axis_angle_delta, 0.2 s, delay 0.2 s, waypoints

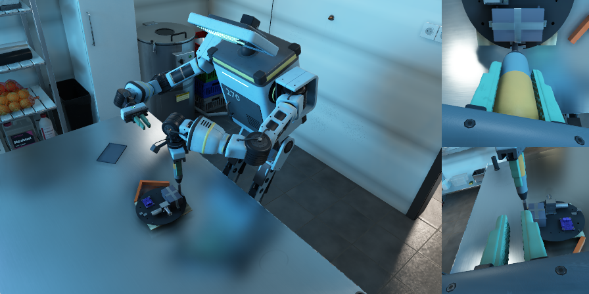R 529 -137 255, 0 98 -19, 100 0 0, 15. L 542 124 195, -2 3 -100, -34 -94 -2, 34. Base. Camera 1127 1029 1113, -53 -60 -60, -77 64 5

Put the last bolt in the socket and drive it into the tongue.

right position: -0.1 0.0 0.0; rotation: -0.95 0.15 0.28 0.4
left position: 0.0 0.4 0.1; rotation: 0.05 -1.00 -0.01 1.9; gripper: 0.0
base: 0.0 0.0 0.0
